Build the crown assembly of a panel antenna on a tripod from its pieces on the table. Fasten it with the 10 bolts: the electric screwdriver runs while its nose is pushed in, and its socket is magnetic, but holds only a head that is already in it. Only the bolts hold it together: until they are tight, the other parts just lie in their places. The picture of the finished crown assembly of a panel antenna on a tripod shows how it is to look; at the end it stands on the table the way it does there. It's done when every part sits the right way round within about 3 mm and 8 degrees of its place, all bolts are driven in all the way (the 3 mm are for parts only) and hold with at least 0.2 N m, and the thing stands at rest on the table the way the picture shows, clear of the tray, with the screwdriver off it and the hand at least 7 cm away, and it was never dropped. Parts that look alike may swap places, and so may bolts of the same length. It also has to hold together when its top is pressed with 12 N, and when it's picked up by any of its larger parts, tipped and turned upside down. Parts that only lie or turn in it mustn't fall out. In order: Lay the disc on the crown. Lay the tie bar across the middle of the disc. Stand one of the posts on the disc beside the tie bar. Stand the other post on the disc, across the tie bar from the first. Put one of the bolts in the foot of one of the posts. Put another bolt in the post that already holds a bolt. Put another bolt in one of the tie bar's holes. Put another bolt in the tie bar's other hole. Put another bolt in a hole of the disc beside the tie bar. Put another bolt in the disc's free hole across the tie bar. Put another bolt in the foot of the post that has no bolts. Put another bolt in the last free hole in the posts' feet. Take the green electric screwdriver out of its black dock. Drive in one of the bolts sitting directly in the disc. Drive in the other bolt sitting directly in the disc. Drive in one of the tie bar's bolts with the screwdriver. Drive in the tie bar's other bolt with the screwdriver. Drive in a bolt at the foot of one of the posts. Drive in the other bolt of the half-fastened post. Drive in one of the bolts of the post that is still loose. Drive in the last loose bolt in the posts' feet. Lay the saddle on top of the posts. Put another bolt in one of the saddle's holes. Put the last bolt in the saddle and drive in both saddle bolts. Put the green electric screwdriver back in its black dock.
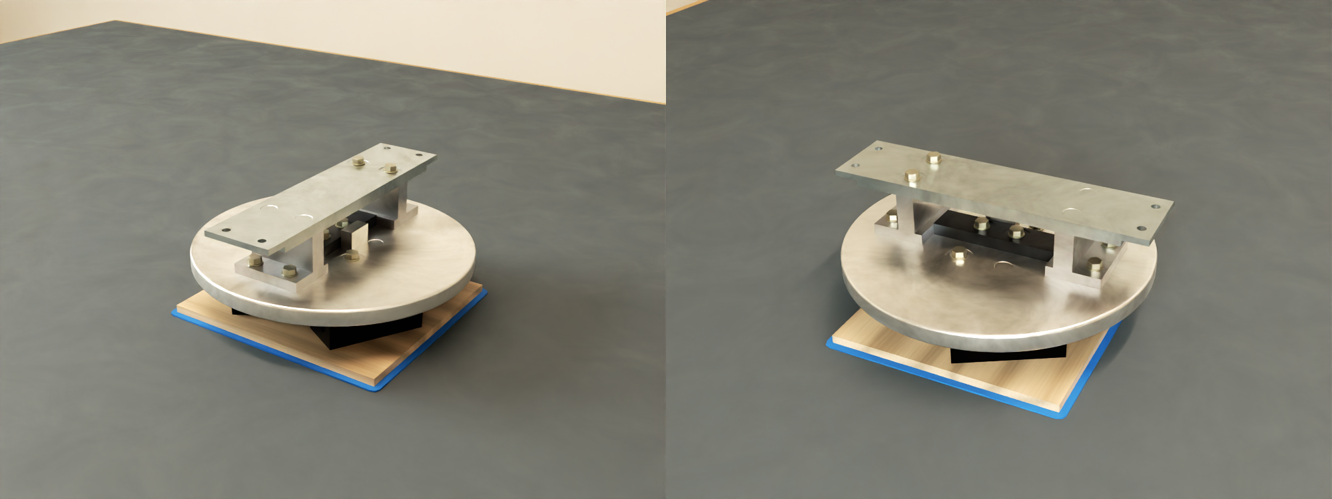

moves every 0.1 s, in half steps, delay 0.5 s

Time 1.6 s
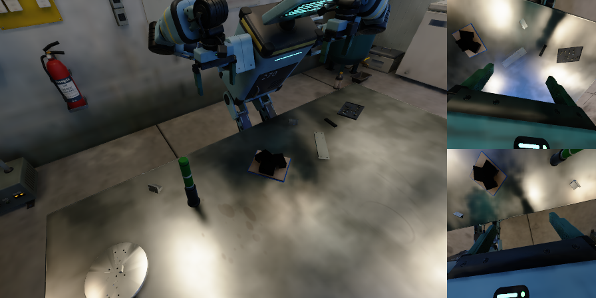C543 R488587416500600501415500448110e437560467 L596583457500600499585501552110e648563503

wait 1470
R498502499
R496504500499502497500
R494506499500502496500
R491506500501502494500e492514502
R489508499501502494500
R490512497499502493500e489522503
R490514497500502491500
R490516497501502489500e486530501
R492518493501502489500
R497520494500500488500
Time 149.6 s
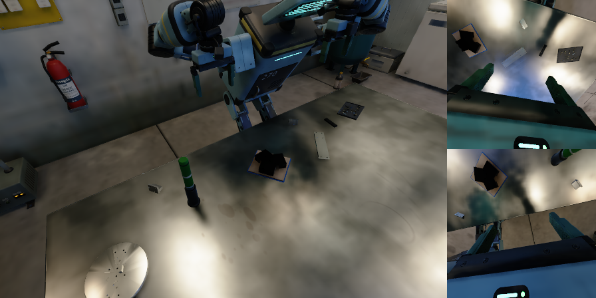C543 R486588415502600501414502449110e436563467 L596583457500600499585501552110e648563503

R501522494500500488500
R505522491500498488500e494540490
R510522490502496488500e497544485
R516522491502496488500e502544480
R522520489500494488500e505542478
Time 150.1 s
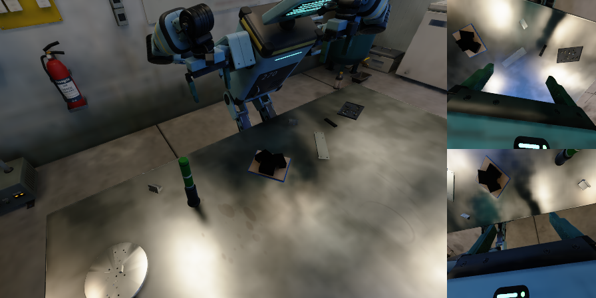C543 R484592414512599501414511451110e432571467 L596583457500600499585501552110e648563503

R530520487500492488500e508542473
R539520487500490488500
R548522488500488491500
R559526489504484493500
R569528490505480496500e539534446
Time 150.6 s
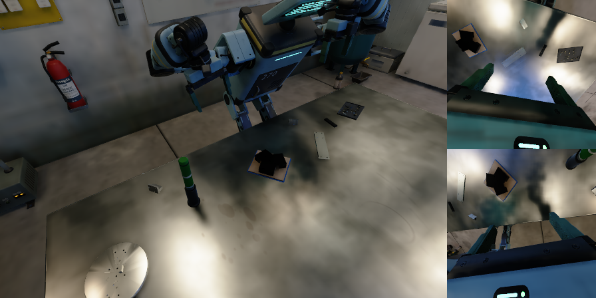C543 R486598412523597503417521449110e431583464 L596583457500600499585501552110e648563503

R576526492504480497500e539516451 Le500500500
R580524496503478499500e542506453
R590512502499474502500e554502443
R590506502497476505500e554488448
R577512506498478508500e549486456
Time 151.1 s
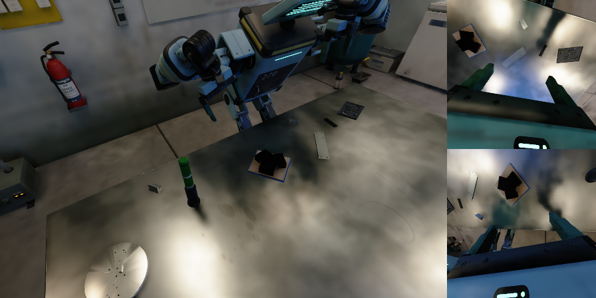C543 R498604409532594507425530440110e436593454 L596583457500600499585501552110e648563503

R567504507495480509500e548480463
R561500509492480510500e548474467 Le497502501
R559500510492482510500e545470472
R550498509491484511500e543468476
R544494506491486511500e540462481 Le498500499
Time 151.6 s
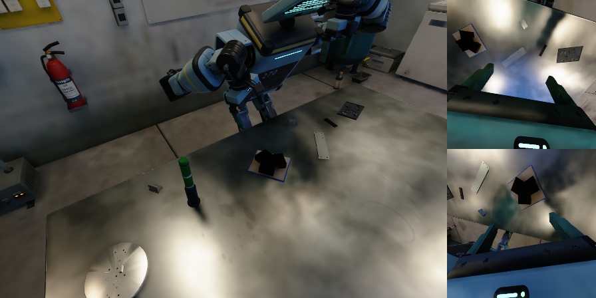C543 R519610408528595515439530427110e448595441 L596583457500600499585500552110e648562503

R537498507490488513500e537466486
R531496506490490513500e534468489
R525490505490492510500e529464493
R520494504491492509500
R516498504492494510500e520476497
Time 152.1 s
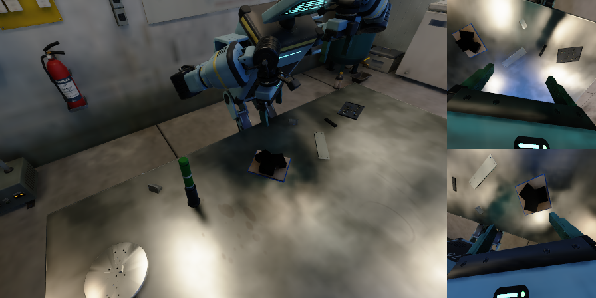C543 R536610410516598512451519415110e461588432 L596582457500600499585500552110e648561503

R513496501493496508500
R509496500494496506500e513478501
R504498500
R502498501499498502500
hold
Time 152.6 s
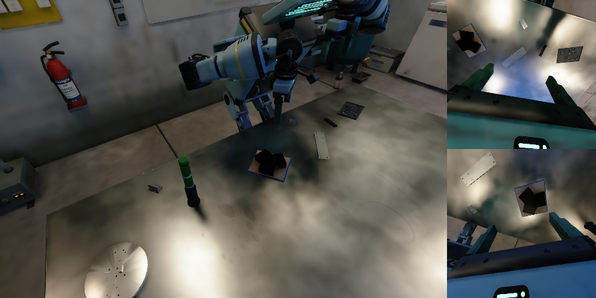C543 R544609412504600505458506410110e470579429 L596583457500600499585500552110e648563502

hold
hold
hold
hold
hold
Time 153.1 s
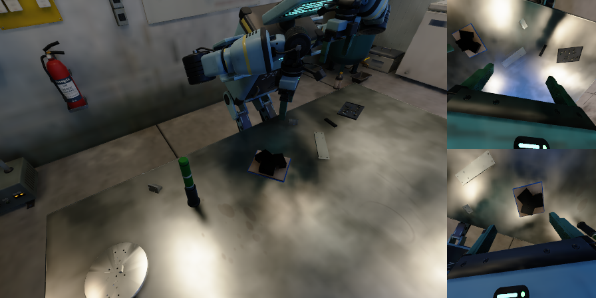C543 R546608412499600501460500408110e474574429 L596583457500600499585500552110e648563502

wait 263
B500499500
B500496500
R501500498 B500492500
B500489500
B500486500
B500483500
B500480500
B500477500
B500474500
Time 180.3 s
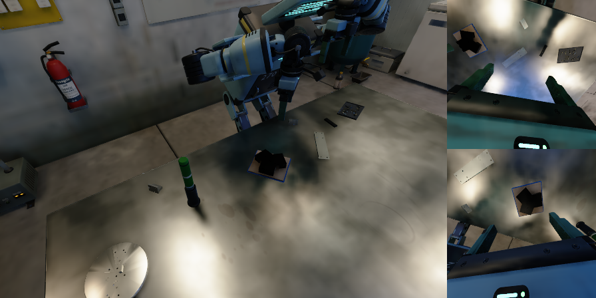C543 R545608411499600501460500408110e472574428 L595583457500600499585501552110e646563502

B500471499
B500470499
B500468500
B500466500
B500464500
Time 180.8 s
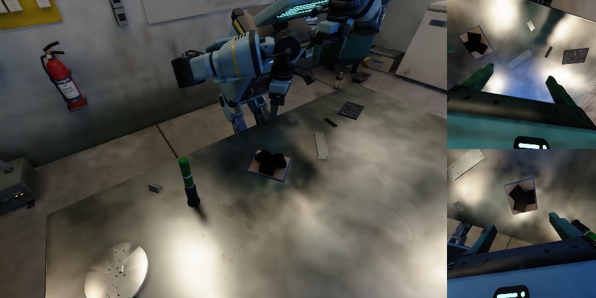C543 R536608406499600501460500408110e464574423 L586583451500600499585501552110e638563496

B500463500
B500462500
B500462499
B500461499
B500461500
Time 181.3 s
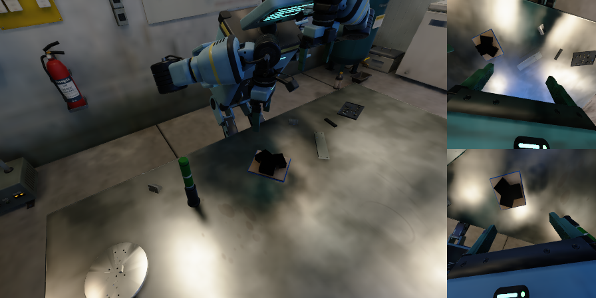C543 R522608397499600501460500408110e449574414 L571583442500600499585501552110e623563487

B500461500
B500462500
B500463500
B500464500
B500466499
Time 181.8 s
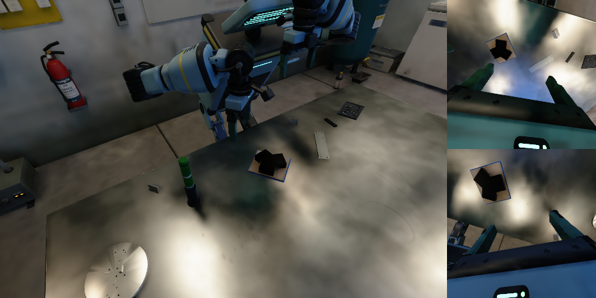C543 R504608386499600501460500408110e431574403 L553583432500600499586501552110e605563476

B500467499
B500469500
B500471500
B500474500
B500476500
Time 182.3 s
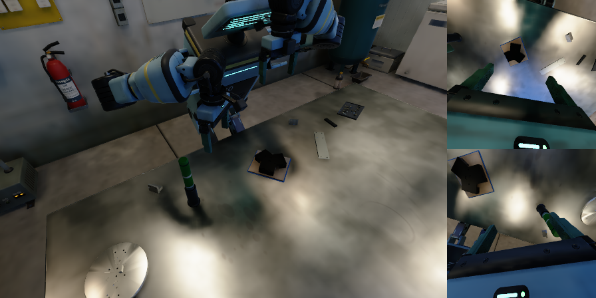C543 R487608377499600501460500408110e413574393 L537583422500600499586501552110e587563466

B500479500
B500482500
B500485500
B500488500
B500492500
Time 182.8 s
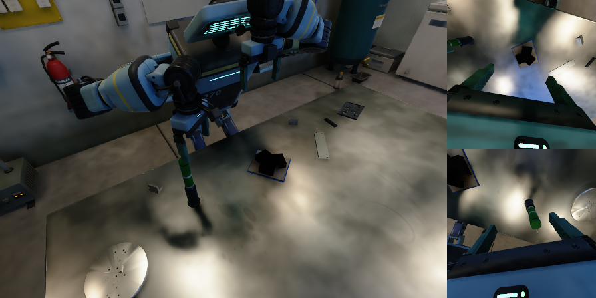C543 R471608367499600501460500408110e399574384 L521583412500600499586500552110e573563457

B500495500
hold
hold
hold
hold
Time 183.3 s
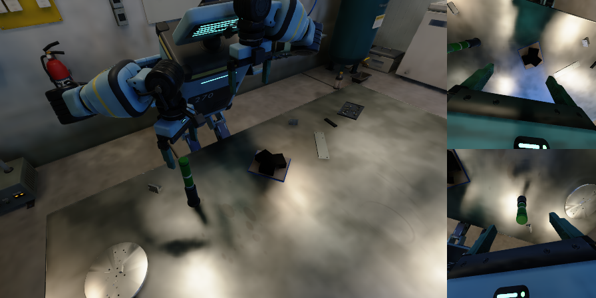C543 R463608362499600501460500408110e391574379 L513583407500600499586500552110e565563452

hold
hold
hold
hold
hold
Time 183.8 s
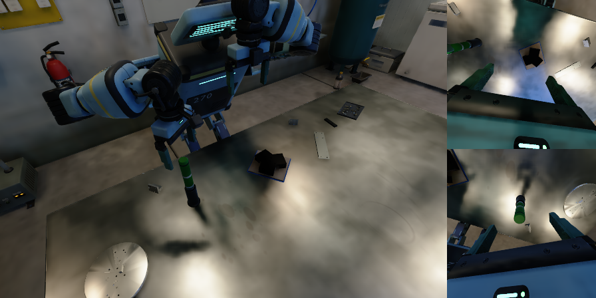C543 R462608362499600501460500408110e390574379 L512583407500600499586501552110e564563452

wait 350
B500499500
B500497500
B499495500
B499493500
B499490500
B499488500
B499486500
B499484500
B498481500
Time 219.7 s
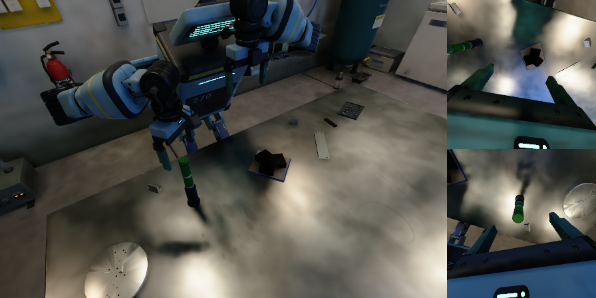C543 R461608361499600501460500408110e389574378 L511583406500600499586501552110e563563451

B498479500
B498477500
B498476500
B498474500
B497473500
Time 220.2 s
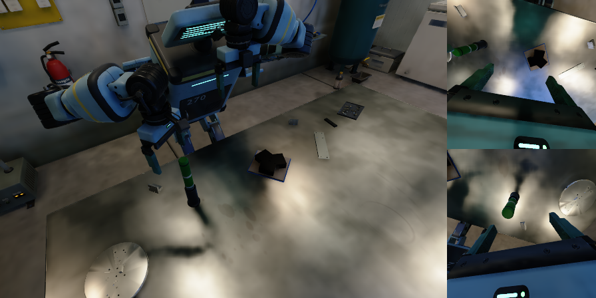C543 R455608358499600501460500408110e383574375 L505583403500600499586501552110e557563448

B497471500
B497469500
B497467500
B497466500
B497465500
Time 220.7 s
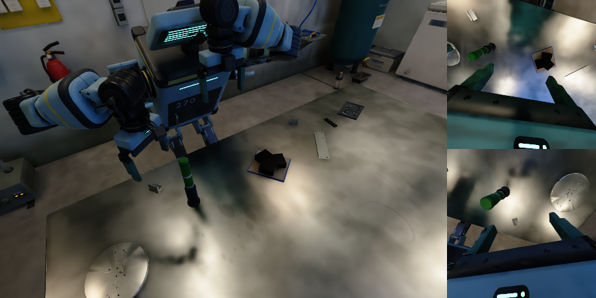C543 R442608352499600501460500408110e371574370 L492583397500600499586501552110e545563442

B497464500
B496463500
B496462500
B496462500
B497461500
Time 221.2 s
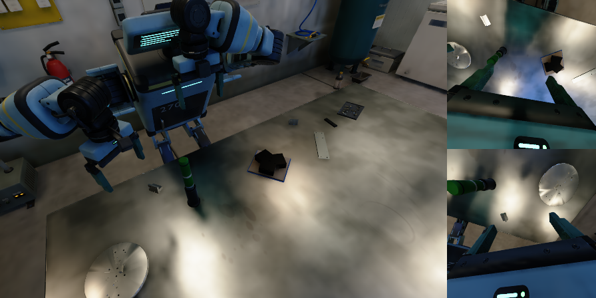C543 R426608344499600501460500408110e355574362 L476583389500600499586501552110e530563435

B497460500
B496460500
B496461499
B496460500
B496460500
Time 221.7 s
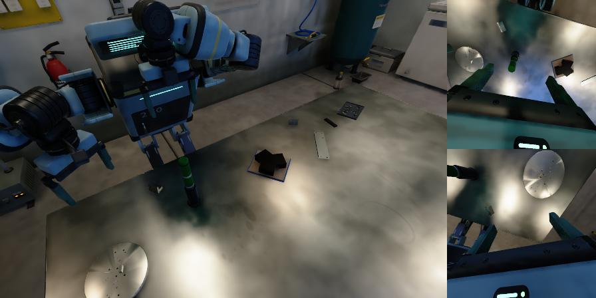C543 R407608335499600501460500408110e337574353 L457583380500600499586501552110e511563426

B497460500
B497460500
B496461500
B496462500
B497463500
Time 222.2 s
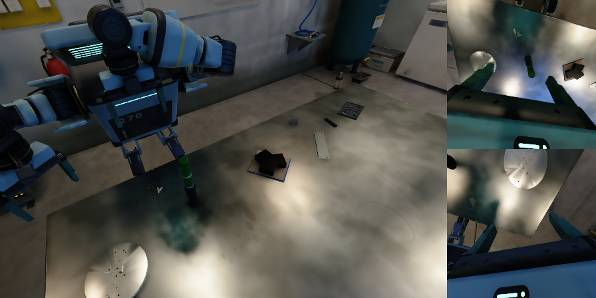C543 R389608327499600501460500408110e317574344 L439583372500600499586501552110e491563416

B497463500
B497464500
B497466500
B496467500
B496468500
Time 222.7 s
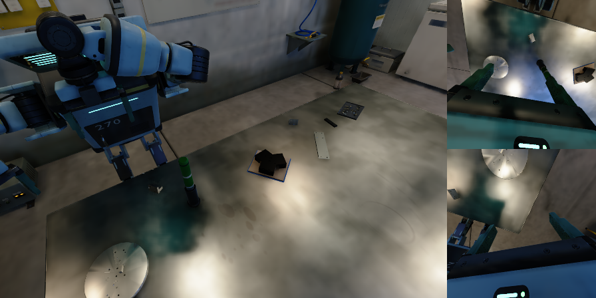C543 R368608316499600501460500408110e297574334 L417583361500600499586500552110e472563407

B497470500
B498471500
B498473500
B498474500
B498476500
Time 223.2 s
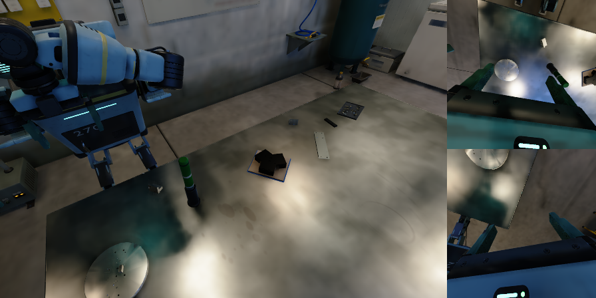C543 R351608308499600501460500408110e280574326 L400583353500600499586501552110e454563398

B498478500
B498481499
B498483499
B498485500
B499487501
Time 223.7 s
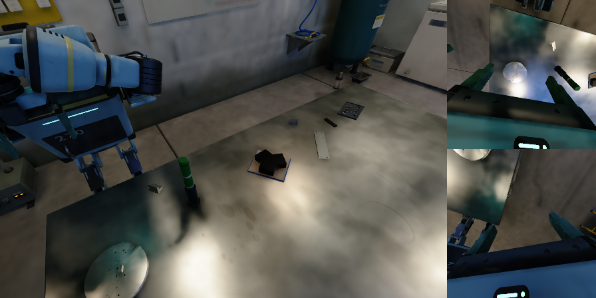C543 R337608301499600501460500408110e266574319 L387583346500600499586501552110e440563392

B499489500
B499491500
B499493500
B500496500
hold
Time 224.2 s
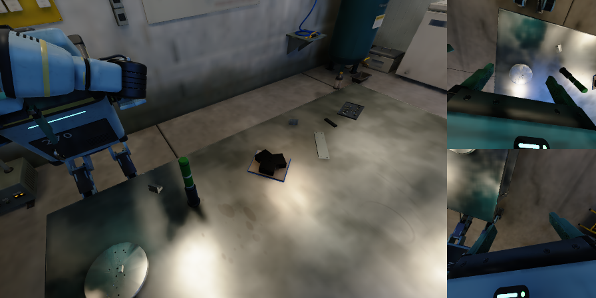C543 R328608297499600501460500408110e256574315 L378583342500600499586500551110e431563387

hold
hold
hold
hold
hold
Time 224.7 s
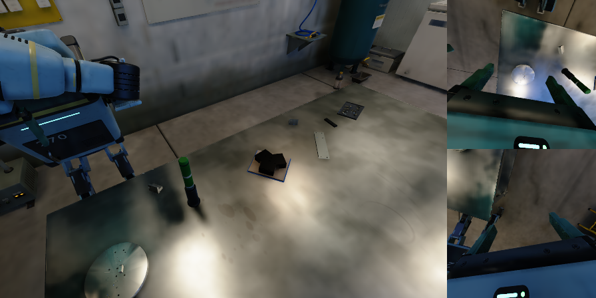C543 R324608295499600501460500408110e252574313 L374583340500600499586500551110e427563385

hold
hold
hold
hold
hold
hold
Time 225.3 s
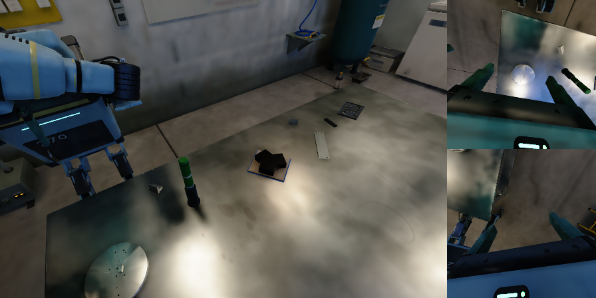C543 R325608295499600501460500408110e252574313 L374583340500600499586501551110e427563385

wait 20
L504504497
L508512493500502500500e505500503
L518524485500504500500e513496509
L530540473500508500500e520496513
L542556466500510500500e524496515
L548566458500510500500e523496517
L552572455500512500460e518506510
L552576455500512500460
L548580458500510500460
L545584459500510500460
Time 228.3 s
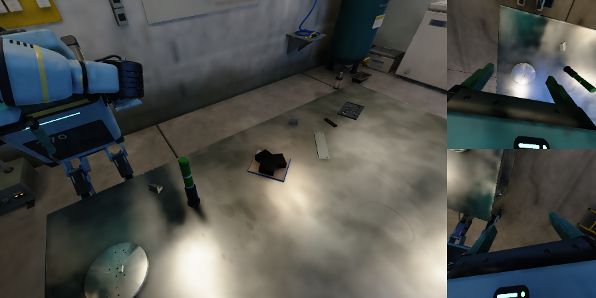C543 R325608295499600501460500408110e252574313 L378588337500600499587500549110e429563387

L544586460499510502460
L545586463498510499465
L544586465498510499500
L542588466500510500500e501544489
L540588465500508500500
